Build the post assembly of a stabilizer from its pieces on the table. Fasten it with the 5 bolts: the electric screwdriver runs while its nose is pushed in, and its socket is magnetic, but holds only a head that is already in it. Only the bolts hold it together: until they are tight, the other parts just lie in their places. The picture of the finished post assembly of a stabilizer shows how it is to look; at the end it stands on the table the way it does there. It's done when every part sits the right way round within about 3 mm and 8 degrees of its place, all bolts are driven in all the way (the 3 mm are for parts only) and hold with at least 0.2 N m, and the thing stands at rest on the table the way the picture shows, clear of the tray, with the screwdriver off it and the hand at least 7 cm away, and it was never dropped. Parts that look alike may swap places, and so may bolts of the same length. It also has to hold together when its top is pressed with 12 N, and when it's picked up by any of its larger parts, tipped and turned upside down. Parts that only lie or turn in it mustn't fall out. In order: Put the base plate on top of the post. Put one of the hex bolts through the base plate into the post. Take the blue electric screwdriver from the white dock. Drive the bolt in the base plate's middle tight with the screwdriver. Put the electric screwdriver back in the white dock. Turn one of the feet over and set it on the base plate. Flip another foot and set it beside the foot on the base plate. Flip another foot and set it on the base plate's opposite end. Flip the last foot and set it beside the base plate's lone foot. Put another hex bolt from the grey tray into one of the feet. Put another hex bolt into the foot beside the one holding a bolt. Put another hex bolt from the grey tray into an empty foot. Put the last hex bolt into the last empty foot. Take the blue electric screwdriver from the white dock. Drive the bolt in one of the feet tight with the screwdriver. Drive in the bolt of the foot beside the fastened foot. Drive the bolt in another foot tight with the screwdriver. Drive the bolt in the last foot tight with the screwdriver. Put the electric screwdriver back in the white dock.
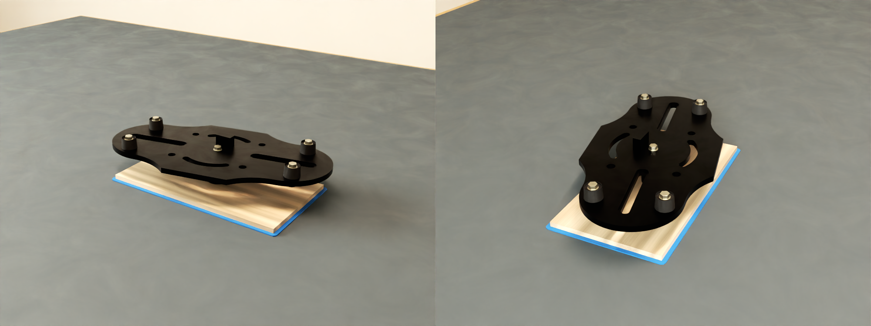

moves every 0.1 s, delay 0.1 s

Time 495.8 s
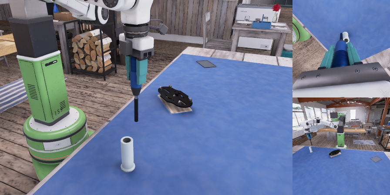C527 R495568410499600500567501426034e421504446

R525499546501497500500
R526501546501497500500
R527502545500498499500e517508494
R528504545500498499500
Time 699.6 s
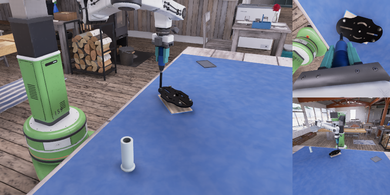C527 R521592524500600500577500437034e486511453

R500502499
hold
hold
R500502500
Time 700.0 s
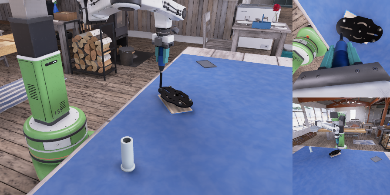C527 R521592524500600500577501437034e485512452

R500503500
hold
hold
hold
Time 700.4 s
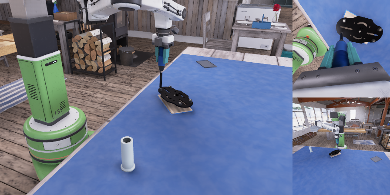C527 R521593524500600500577500437034e486512452

hold
R500502501
hold
R500503500
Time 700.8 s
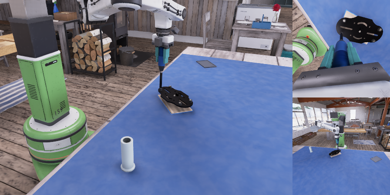C527 R521593524500600500577500437034e486512453

hold
hold
hold
hold
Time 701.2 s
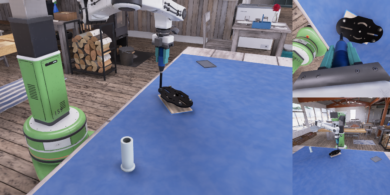C527 R521593524500600500577500437034e486512453

hold
hold
hold
hold
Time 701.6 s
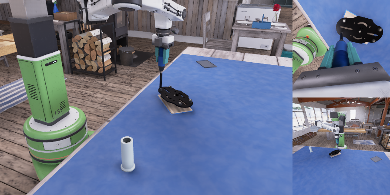C527 R521593524500600500577500437034e486512453

hold
hold
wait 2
R500502500
R500503500
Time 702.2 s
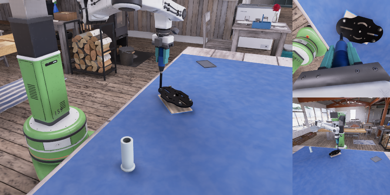C527 R521593524500600500577500437034e486512453

hold
R500503500
hold
R500503500
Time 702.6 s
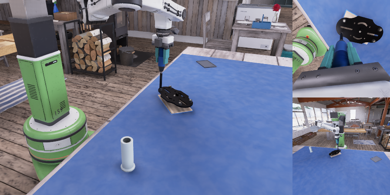C527 R521593524500600500577500437034e486512453

hold
R500503500
hold
R500503500
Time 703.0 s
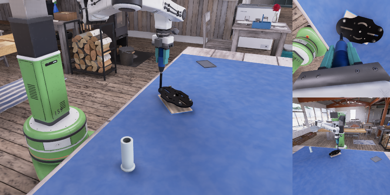C527 R521594524500600500577500437034e486512453

hold
R500503500500500500500
hold
R500503500
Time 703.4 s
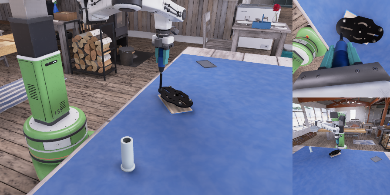C527 R521594524500600500577500437034e486512453

hold
R499503500
R499503500
R500503500
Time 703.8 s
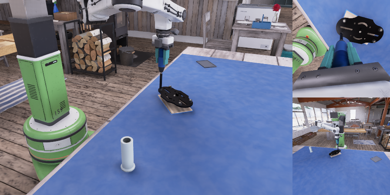C527 R521594524500600500578500437034e486512453

R500503500
hold
R500503500
R500503500
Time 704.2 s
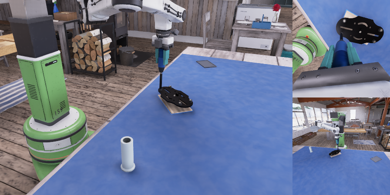C527 R521594524500600500578500438034e486513453

hold
hold
R500504500
hold
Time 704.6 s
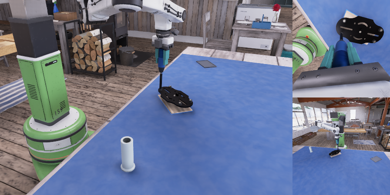C527 R521594524500600500578500437034e486513453

R500503500
hold
hold
hold
hold
hold
R500504500
hold
hold
R500503500
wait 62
R499501500
R499497500
R500494499
R500492499
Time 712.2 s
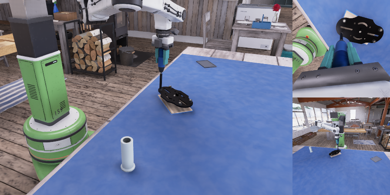C527 R521594524500600500577500437034e486512453

R498487495
R496481490
R495478483
R494477477
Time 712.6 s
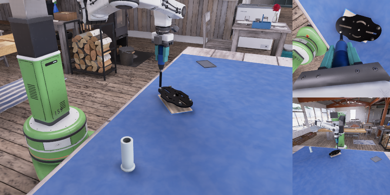C527 R520589522500600500577500437034e482509451

R493476469
R491476462
R489478456
R488481453
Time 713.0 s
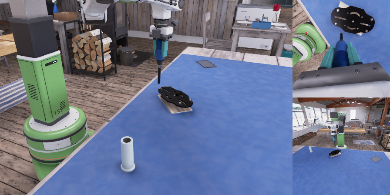C527 R517579509500600500577500437034e466505446

R487485451
R486488450
R485490449
R486492450
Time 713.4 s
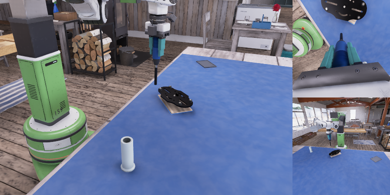C527 R512573489500600500577501437034e444505443

R486494449
R487494449
R486494449
R485495449
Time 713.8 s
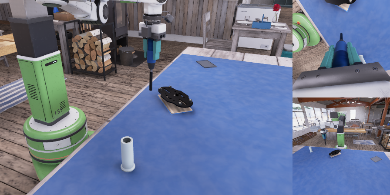C527 R506570468500600501577501437034e427508443

R485497448
R486498449
R487499450
R487500450
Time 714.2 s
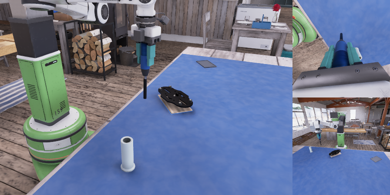C527 R500569446500600501577501437034e418511444

R486500450
R486499449
R487500449
R488502449
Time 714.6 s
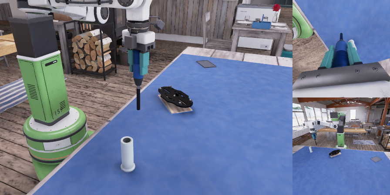C527 R494570425500600501577501437034e414514444

R488503453
R488503458
R490503465
R493504471
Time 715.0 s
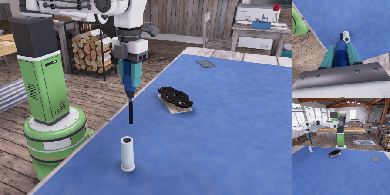C527 R489571405500600501577501437034e416517443

R497504479
R498502487
R499500493
hold
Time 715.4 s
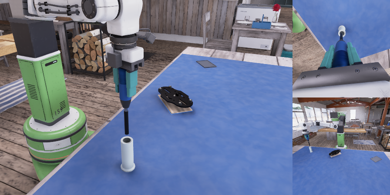C527 R487573396500600501577501437034e419519442

hold
hold
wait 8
R500502500
R500507500
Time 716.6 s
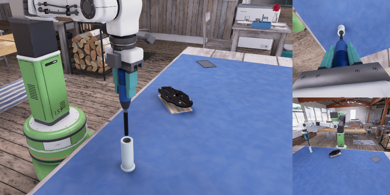C527 R486573395500600501577501437034e419519442

R500515501
R500522501
R500530501
R501534500
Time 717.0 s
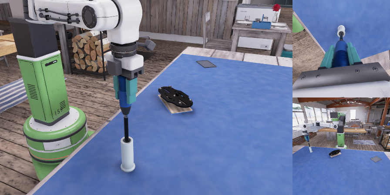C527 R486579395500600501577501437034e419522442

R500536500
R500536500
R500532500
R500526501
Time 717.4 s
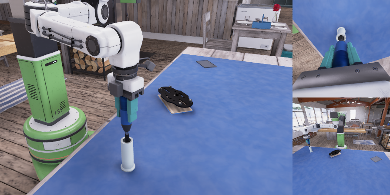C527 R487596395500600501577501437034e419532441

R500518500
R500512500
R500506500
R500503500
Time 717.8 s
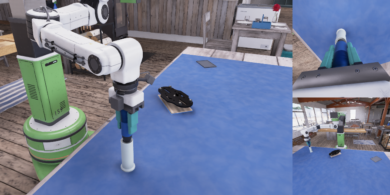C527 R487604395499600501577501437034e419535441

R501502500
hold
R501501499
hold
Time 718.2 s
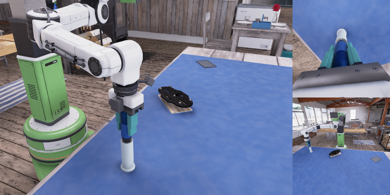C527 R486605395499600501577502437034e419535441

hold
hold
hold
R501502499499500499528
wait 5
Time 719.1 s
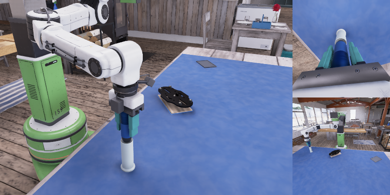C527 R487605395500600501577501437046e419536441

hold
hold
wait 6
R500499500
R500496500
